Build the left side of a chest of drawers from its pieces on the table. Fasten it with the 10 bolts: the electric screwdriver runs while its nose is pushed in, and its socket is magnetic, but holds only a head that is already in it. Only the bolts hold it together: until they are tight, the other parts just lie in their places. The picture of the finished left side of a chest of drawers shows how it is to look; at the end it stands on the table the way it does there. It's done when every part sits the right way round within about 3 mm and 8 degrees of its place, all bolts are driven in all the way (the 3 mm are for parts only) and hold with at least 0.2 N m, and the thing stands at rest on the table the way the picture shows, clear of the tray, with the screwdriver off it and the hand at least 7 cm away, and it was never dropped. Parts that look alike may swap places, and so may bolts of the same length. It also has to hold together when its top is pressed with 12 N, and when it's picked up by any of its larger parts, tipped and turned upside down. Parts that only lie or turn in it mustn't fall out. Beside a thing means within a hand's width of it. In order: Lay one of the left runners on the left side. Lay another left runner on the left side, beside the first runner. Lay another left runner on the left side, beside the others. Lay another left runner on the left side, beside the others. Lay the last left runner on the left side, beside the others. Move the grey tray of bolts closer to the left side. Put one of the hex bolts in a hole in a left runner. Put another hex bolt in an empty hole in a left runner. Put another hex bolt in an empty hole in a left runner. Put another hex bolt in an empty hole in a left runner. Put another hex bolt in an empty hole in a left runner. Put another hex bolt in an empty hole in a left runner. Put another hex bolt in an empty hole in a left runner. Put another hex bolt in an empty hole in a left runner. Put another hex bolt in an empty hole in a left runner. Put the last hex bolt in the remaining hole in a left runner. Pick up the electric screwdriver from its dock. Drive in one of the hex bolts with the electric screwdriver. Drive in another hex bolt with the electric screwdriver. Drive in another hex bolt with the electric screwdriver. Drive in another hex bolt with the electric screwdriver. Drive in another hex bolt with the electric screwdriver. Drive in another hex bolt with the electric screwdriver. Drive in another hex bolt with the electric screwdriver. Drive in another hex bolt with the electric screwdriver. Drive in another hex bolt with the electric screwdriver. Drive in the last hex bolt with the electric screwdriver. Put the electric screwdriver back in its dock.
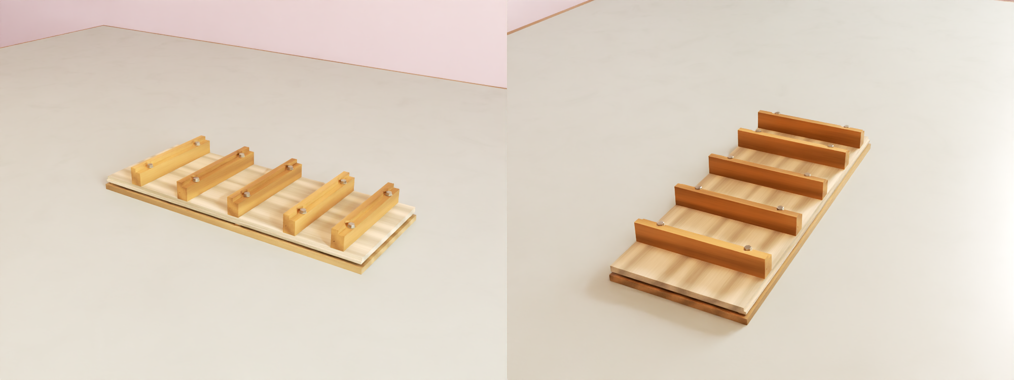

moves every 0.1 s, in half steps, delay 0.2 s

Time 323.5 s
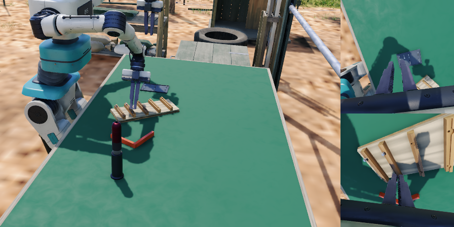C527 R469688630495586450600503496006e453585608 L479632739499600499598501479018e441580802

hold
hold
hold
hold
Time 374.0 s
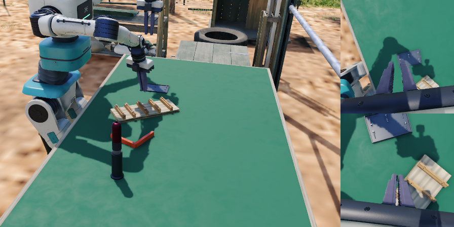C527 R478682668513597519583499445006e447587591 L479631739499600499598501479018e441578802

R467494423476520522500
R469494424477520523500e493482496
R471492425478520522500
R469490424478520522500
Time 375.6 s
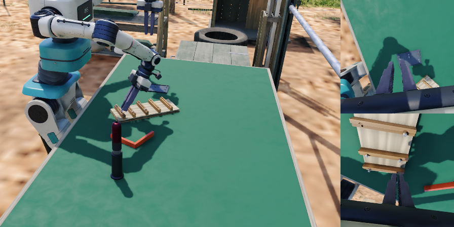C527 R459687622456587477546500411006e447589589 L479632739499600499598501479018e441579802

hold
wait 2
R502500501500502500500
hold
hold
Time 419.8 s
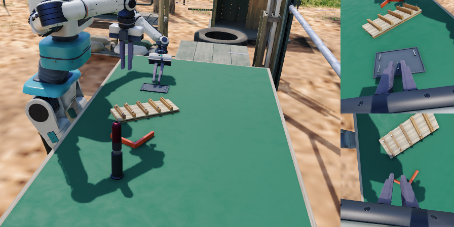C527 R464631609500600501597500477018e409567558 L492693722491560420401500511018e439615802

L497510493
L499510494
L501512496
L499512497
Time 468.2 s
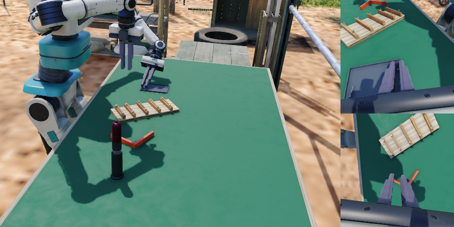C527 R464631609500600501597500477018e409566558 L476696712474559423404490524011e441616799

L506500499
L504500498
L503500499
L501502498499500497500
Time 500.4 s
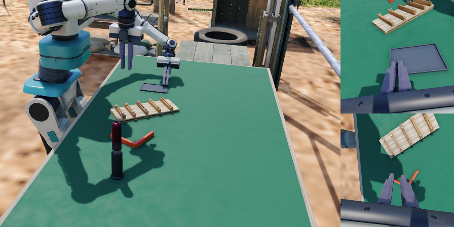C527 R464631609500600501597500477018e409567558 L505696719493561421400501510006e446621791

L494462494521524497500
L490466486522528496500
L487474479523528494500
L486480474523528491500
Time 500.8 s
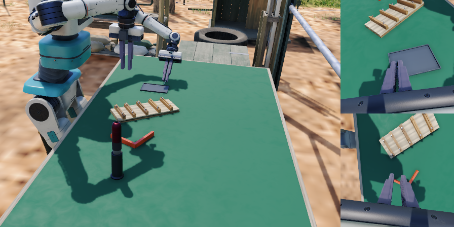C527 R464631609500600501597500477018e409567558 L504688719484570431403501524006e450614791

L484484470522528488500e528466473
L482492466522528488500
L482496462521528487500
L483498460521528487500
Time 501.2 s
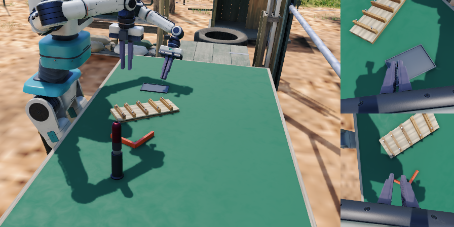C527 R464631609500600500597500477018e409566558 L500684714476582449410501544006e456607785

L483496460519528486500
L483496460517528485500
L485496458517526485500
L485496458517526482500
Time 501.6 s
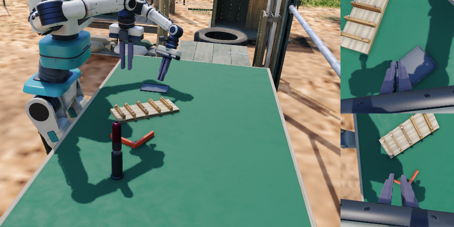C527 R464631609500600500597500477018e409566558 L496683705475592468422501563006e461602777

L486496459515528481500e520472453
L487494458515528481500
L487494458515528481500
L486494459513528480500
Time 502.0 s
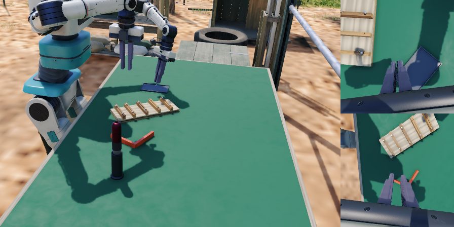C527 R464631609500600500597500477018e409567558 L493682696483597485437501578006e466597767

L486494459512528479500
L487492458510528478500
L488494456507528478500
L488494453506528477500
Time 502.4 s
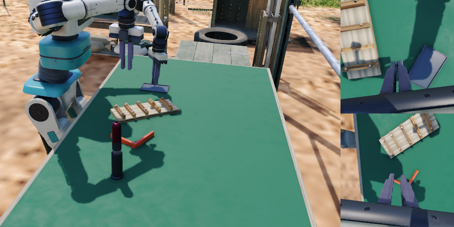C527 R464631609500600501597500477018e409567558 L490681687497600498456501590006e468593756

L488494453506526477500
L487494455507526476500
L487494455504528476500e499480451
L491498456502528475500
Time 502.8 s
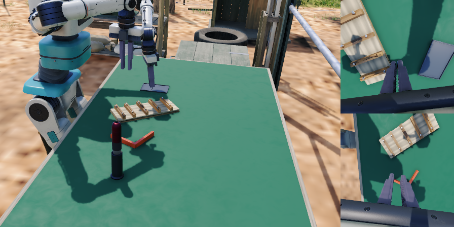C527 R464631609500600500597500477018e409567558 L488680677515599502476501597006e469590746

L493502457501528477500
L495510461500526478500
L498512467500524478500
L498520477498522482500
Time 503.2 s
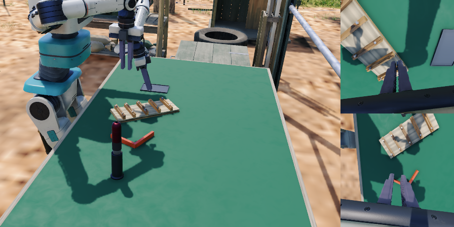C527 R464631609500600500597500477018e409565558 L485680667533594500498501600006e469587736

L498524484497520483500
L502524494497516486500
L501522498498512489500
L501518498499508494500e499504497
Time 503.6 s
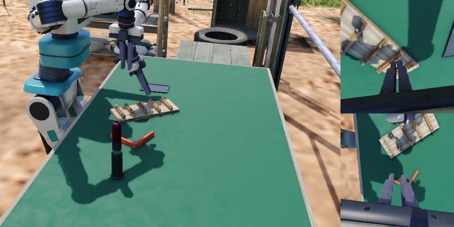C527 R464631609500600501597500477018e409565557 L485684661546588492515501599006e468589731

Re501506503 L501512498499504497500
hold
hold
hold
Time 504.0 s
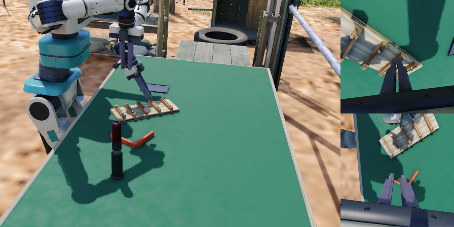C527 R464631609500600501597500477018e409566558 L486688661550586488522501598006e468591731

hold
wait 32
L499502502
L498504503
hold
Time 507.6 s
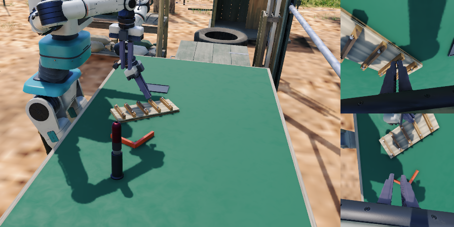C527 R464631609500600501597500477018e409566558 L486688661550586488521501598006e468591731

L501502503
L502504501
hold
L503502499
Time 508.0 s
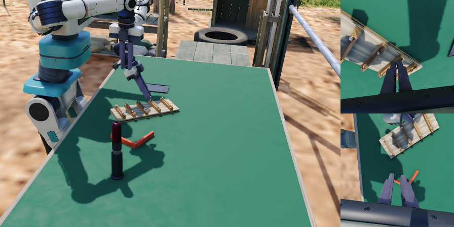C527 R464631609500600501597500477018e409566558 L485688662550586488521501598006e468591731

L503504499
L501504498
L498504499
hold
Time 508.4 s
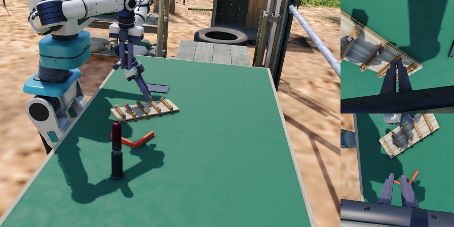C527 R464631609500600501597500477018e409566558 L486689662550586488521501598006e468592731

L500500500
hold
hold
hold
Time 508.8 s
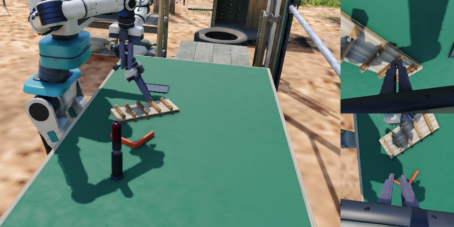C527 R464631609500600501597500477018e409566558 L486690662550586488522501598006e468592731

hold
hold
hold
hold
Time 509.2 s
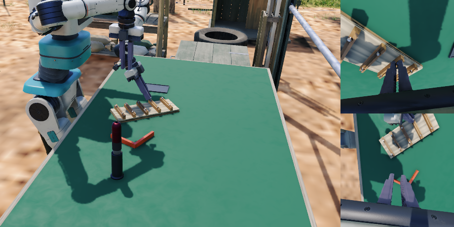C527 R464631609500600501597500477018e409566558 L486690661550586488521501598006e468592731

hold
hold
hold
hold
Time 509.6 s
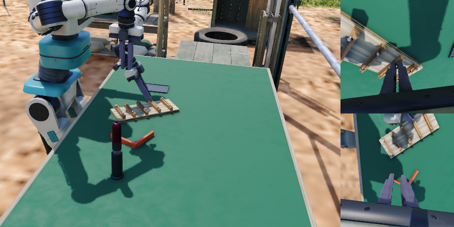C527 R464631609500600501597500477018e409566558 L486690662550586488521501598006e468592731

hold
hold
hold
hold
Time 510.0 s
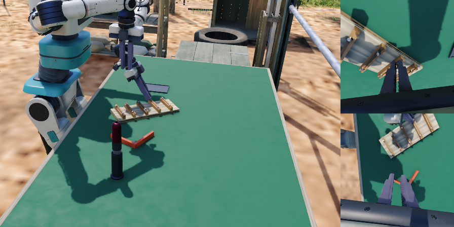C527 R464631609500600501597500477018e409566558 L486690662550586488521501598006e468592731

hold
hold
hold
hold
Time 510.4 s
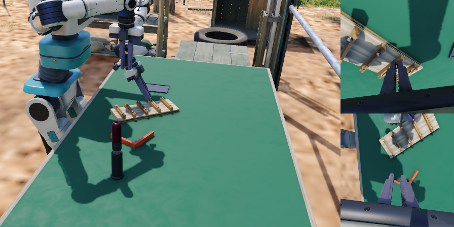C527 R464631609500600501597500477018e409566558 L486690662550586488521501598006e468592731

hold
hold
hold
hold
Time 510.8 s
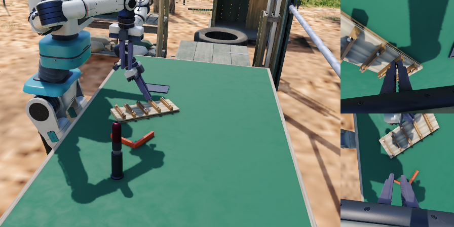C527 R464631609500600501597500477018e409566558 L486690662550586488521501598006e468592731

hold
hold
hold
hold
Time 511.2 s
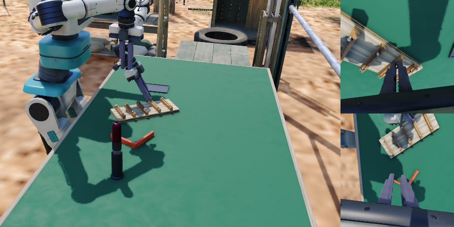C527 R464631609500600501597500477018e409566558 L486690662550586488521501598006e468592731

hold
hold
hold
hold
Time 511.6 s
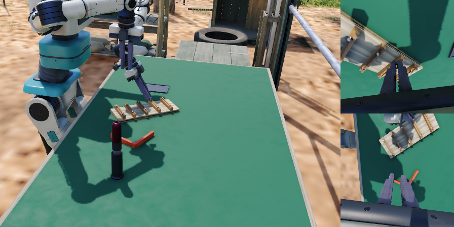C527 R464631609500600501597500477018e409566558 L486690662550586488521501598006e468592731

hold
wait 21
L500504500
L500510500500500500514
L500510500500500500512
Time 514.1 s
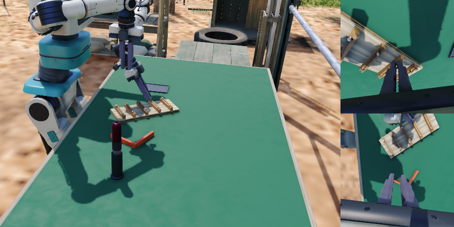C527 R464631609500600501597500477018e409566558 L486690661550586488521501598006e468592731

hold
hold
hold
R499500494500502500500 L500492500e499488497
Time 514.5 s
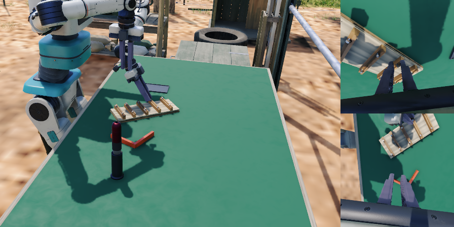C527 R464631609500600501597500477018e409566558 L486691662550586488521501598018e468593731

R500500486500506500505 L500482500
R499504473500512500500 L501464498500504500500
R501506460500518500510 L501450498501508503495
R502502443500524500500 L499452497503518507500
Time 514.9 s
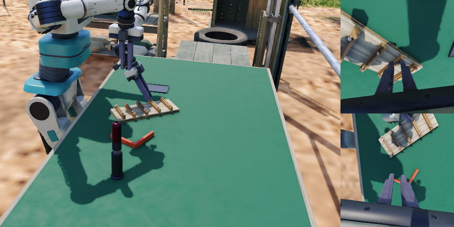C527 R464631607501600501596500473018e408566557 L486688662550586488522501598018e468591731

R502500429500530500513 L496466499505528511491
R501502419499534502500 L494480498504534512500
R501504416497534501506 L492492497506534513500e499478526
R499506415498534499500 L494498498507534512500
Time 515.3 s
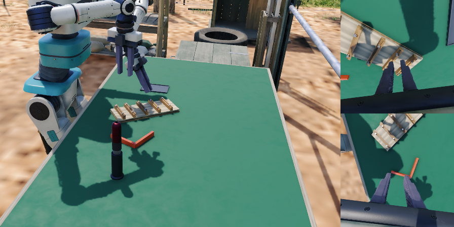C527 R464632593500600501589500455035e402570553 L485679661543589482538500593012e469584736

R500506413498536499506 L494500498507536512492
R502506415499536502500 L493502500507536512500
R504506416499536502506 L494504501508536510500
R501506412498536499500 L494502501509536508500
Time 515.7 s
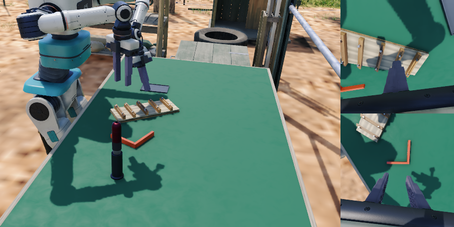C527 R464633574500600500573500432047e394575550 L484678661529593477561501579000e469581742

R500504406498534499505 L493502500508536506500
R502504403498532499500 L494502501508536506500
R502506403497530501500e499498502 L495502504508536506500
R501506405497526501500 L495500504508538506500e499502497
